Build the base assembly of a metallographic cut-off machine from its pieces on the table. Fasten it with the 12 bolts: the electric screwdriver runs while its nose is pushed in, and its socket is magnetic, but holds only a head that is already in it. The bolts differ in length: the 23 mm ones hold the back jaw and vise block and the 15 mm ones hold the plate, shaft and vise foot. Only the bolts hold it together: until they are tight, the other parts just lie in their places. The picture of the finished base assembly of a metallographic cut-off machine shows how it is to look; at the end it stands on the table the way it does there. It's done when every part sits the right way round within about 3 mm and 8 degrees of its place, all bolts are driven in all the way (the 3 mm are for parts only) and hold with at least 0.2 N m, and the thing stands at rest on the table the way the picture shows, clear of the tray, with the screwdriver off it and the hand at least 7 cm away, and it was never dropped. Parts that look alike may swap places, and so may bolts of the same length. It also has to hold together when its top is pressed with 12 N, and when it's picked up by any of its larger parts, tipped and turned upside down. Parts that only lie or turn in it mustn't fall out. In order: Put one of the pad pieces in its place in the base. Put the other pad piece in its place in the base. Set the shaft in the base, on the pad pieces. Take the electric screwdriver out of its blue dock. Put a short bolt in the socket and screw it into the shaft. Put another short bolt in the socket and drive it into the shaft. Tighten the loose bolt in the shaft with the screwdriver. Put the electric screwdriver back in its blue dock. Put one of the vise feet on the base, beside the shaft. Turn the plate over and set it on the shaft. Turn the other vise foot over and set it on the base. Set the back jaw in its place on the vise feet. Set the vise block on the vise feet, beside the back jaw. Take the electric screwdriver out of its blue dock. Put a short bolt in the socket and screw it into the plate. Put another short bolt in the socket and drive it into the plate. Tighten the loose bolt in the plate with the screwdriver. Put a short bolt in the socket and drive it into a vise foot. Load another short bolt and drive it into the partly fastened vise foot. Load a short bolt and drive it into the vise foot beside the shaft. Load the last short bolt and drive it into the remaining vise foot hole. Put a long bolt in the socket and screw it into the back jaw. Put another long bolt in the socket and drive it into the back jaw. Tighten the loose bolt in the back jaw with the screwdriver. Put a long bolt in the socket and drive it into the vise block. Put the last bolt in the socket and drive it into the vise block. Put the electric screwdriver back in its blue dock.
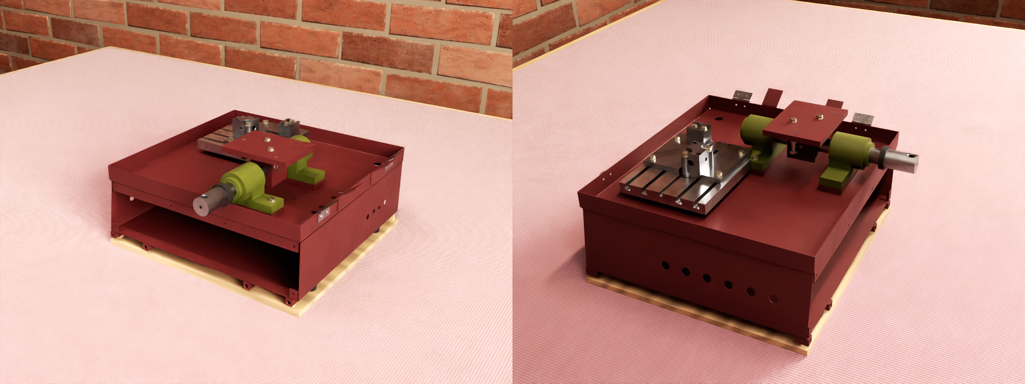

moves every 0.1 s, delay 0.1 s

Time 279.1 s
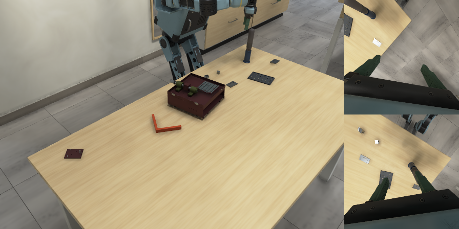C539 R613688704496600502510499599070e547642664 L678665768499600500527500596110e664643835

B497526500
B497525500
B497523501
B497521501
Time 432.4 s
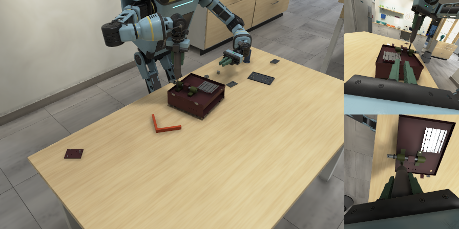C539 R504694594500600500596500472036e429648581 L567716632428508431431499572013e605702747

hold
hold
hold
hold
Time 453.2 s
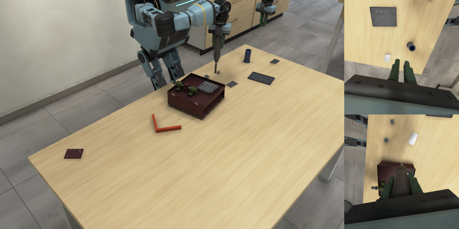C539 R560685626500600500596500472036e490641594 L640689708499600500430499572013e626649782

B494530500
B494532501
B493533501
B492535501
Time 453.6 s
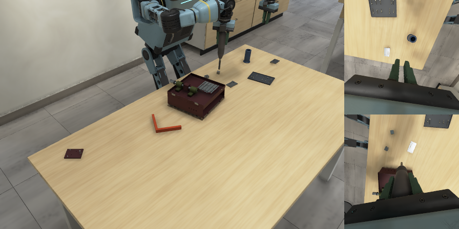C539 R567685636500600500596500473036e497641605 L647689719499600500430499572013e634649793

B492536500
B492537500
B492538501
B492539501
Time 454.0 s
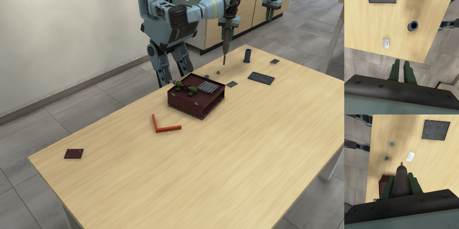C539 R576685650500600500596500473036e506641618 L656689732499600500430499572013e642649807

B492540501
B492539500
B492538500
B492538501
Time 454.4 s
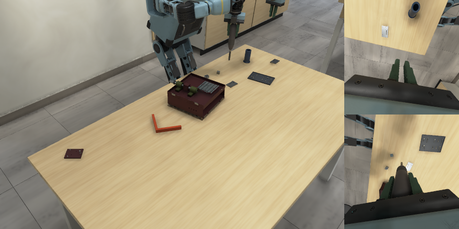C539 R586685665500600500596500473036e516641633 L666689747499600500430499571013e652649822

B492537501
B493536501
B493535500
B493533500
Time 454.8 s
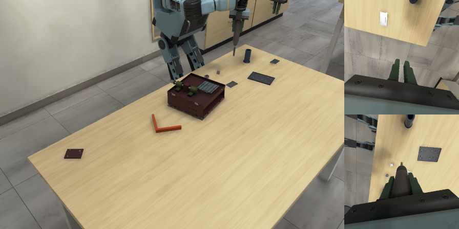C539 R595685679500600500596500473036e526641647 L675689761499600500430499571013e661649836

B493530500
B494528501
B495526501
B495523501
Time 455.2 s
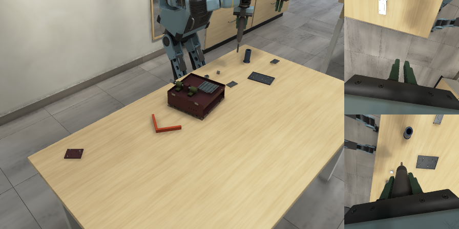C539 R603685690500600500596500473036e533641658 L683689773499600500430499571013e668649847

B496520500
B496518500
B497515500
B498511500
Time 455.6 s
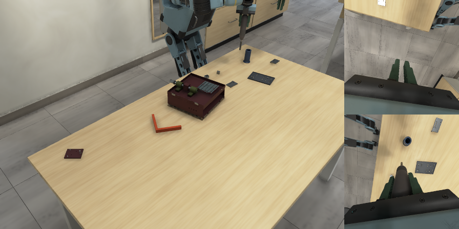C539 R608685698500600500596500473036e539641666 L688689781499600500430499571013e673649855

B499508500
hold
hold
hold
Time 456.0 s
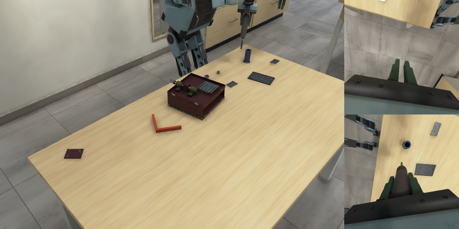C539 R610685701500600500596500473036e541641669 L690689784498600500430499571013e675649858

hold
hold
hold
hold
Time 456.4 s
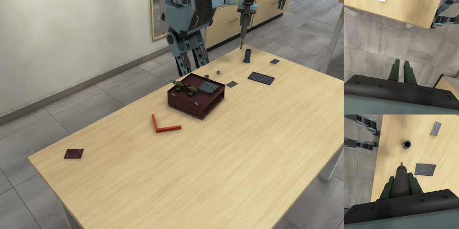C539 R610685701500600500596500473036e541641669 L690689784499600500430499571013e675649858

hold
hold
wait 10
R503499504
R511501511
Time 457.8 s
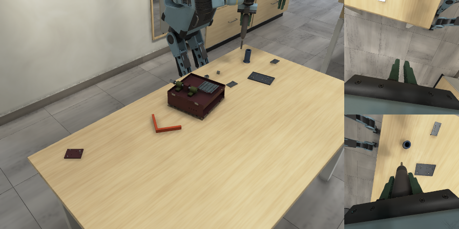C539 R610685701500600500596500473036e541641669 L690689784499600500430499571013e675649858

R520503520
R527504526500501500500
R528504526
R523504521
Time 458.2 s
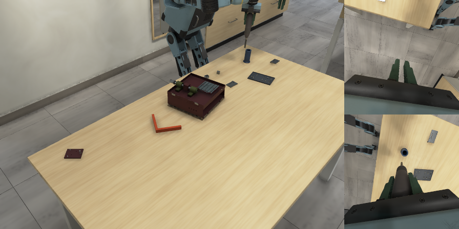C539 R620687710500600501596500473036e550642674 L690689784499600500430499571013e675649858

R516502515
R510500509
R506499505
R504499504
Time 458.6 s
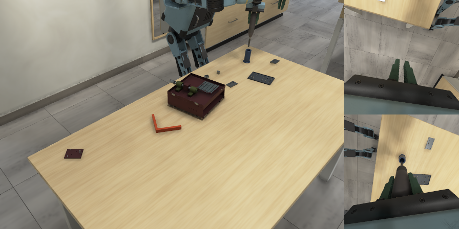C539 R626688716500600501596500472036e558642680 L690689784499600500430499571013e675649858

R503498503
hold
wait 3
R500499500
hold
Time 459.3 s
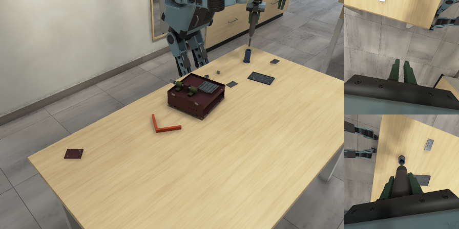C539 R627688717500600501596500472036e559642681 L690689784499600500430499571013e675649858

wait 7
R500499500
R500506500
R500516500e499506499
R499526500
R499531499
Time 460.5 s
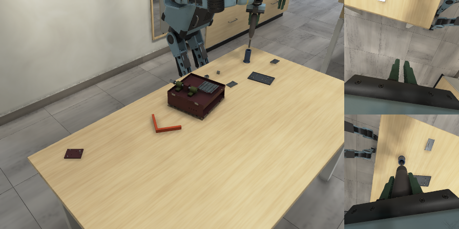C539 R627692717500600501596500473036e559644680 L690689784499600500430499571013e675649858

R499533499
R499531499
R499526500e499511499
R499520501
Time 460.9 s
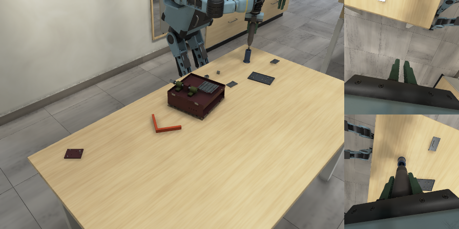C539 R627706716500600501596500472036e559652680 L690689784499600500430499571013e675649858

R499513501
R500509501
R500506500
R500504500
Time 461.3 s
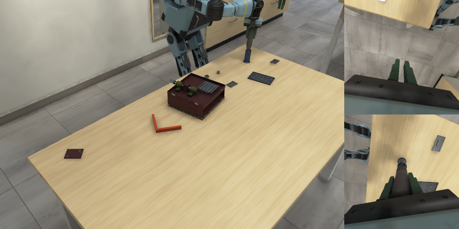C539 R627714717500600501596500472036e559655680 L690689784499600500430499571013e675649858

R500502501
R500502501
hold
hold
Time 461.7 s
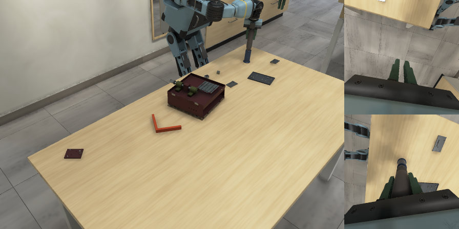C539 R627715717501600500596500472036e559656680 L690689784499600500430499571013e675649858

hold
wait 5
R499500500500500501522
hold
hold
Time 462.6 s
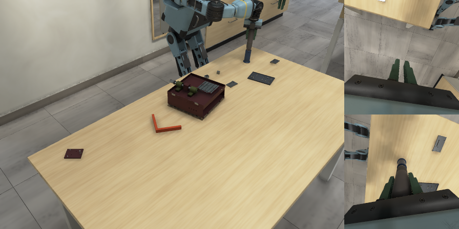C539 R627715717500600500596500472043e559656680 L690689784499600500430499571013e675649858

hold
hold
R500492500
R501482500
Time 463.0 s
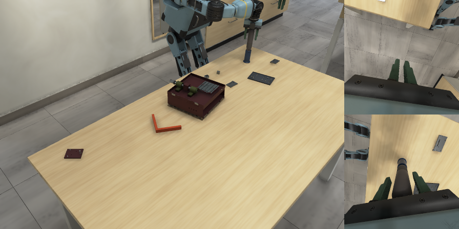C539 R627715717500600500596500472058e559656680 L690689784499600500430499571013e675649858

R502471500
R502463500
R501460500e500476501
R501460499
